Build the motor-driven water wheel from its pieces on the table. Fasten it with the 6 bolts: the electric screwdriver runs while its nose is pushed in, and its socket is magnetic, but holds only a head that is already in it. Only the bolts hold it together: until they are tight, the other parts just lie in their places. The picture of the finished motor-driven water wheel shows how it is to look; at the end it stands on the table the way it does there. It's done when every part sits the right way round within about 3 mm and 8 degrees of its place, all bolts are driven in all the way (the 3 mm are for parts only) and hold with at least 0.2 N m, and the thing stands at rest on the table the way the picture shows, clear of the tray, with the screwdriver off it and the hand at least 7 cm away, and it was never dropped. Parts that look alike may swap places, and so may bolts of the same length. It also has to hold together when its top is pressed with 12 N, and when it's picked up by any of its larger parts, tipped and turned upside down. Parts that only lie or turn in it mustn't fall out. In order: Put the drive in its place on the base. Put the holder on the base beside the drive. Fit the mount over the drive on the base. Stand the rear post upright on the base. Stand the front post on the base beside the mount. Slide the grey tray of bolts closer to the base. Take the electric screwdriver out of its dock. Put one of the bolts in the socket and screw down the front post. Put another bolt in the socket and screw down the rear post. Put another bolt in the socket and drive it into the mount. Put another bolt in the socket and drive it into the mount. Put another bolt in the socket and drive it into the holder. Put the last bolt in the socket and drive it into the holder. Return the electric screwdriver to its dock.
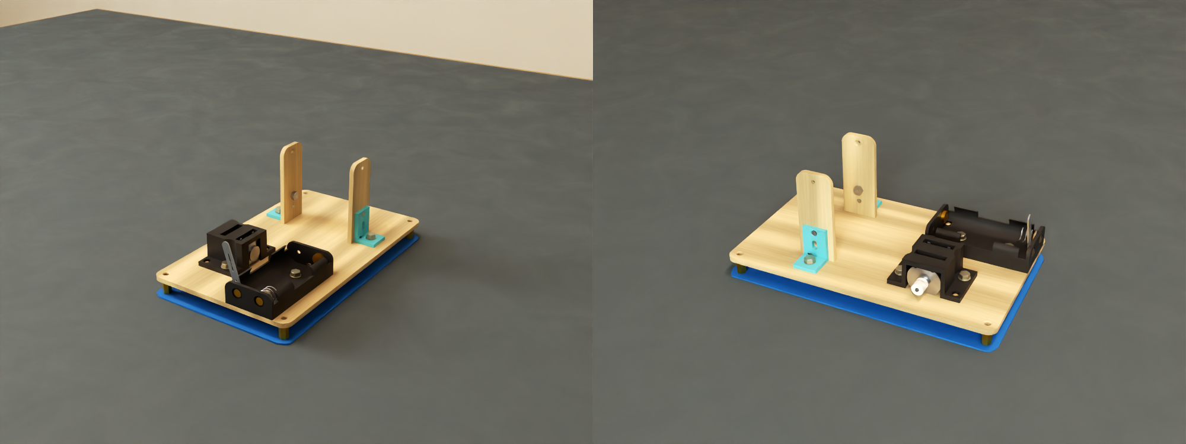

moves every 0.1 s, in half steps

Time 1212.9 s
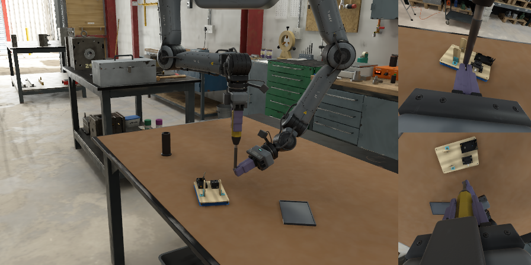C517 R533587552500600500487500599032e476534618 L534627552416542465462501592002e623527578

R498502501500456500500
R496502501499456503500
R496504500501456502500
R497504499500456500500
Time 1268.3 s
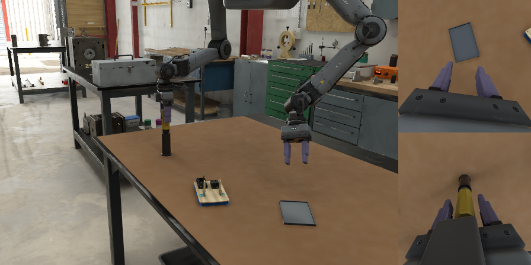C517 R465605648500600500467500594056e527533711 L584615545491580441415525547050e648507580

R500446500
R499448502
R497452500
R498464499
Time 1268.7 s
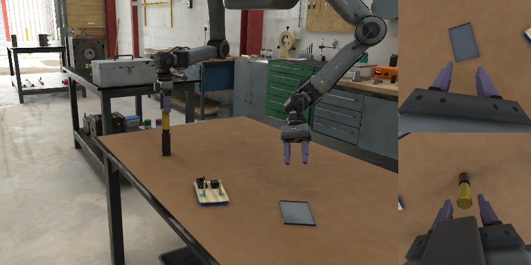C517 R465593648500600500467500594056e525533715 L584615545491580441415525547050e648507580

R500476500
R500488500
R500496500
hold
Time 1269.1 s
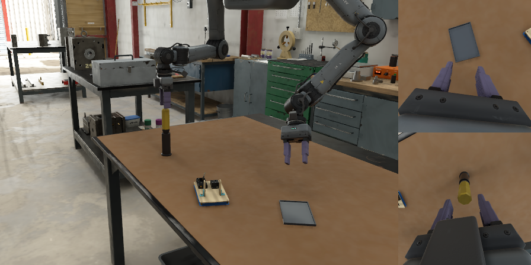C517 R465590648500600500467500594056e524533716 L584615545491580441415525547050e648507580

hold
R500500500
hold
hold
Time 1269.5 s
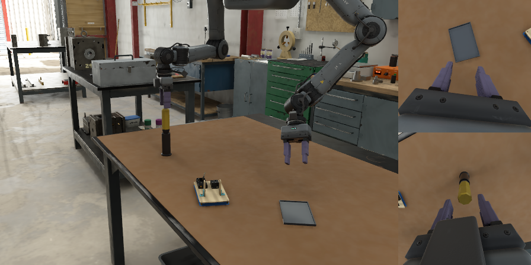C517 R465590648500600500467500594056e524533716 L584615545491580441415525547050e648507580

hold
hold
hold
hold
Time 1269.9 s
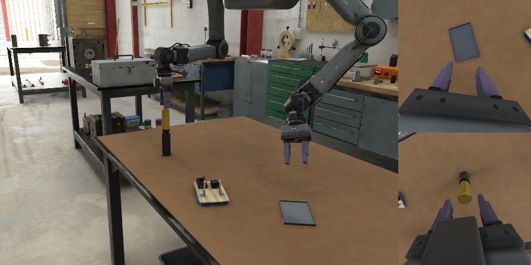C517 R465590648500600500467500594056e524533716 L584615545491580441415525547050e648507580

done
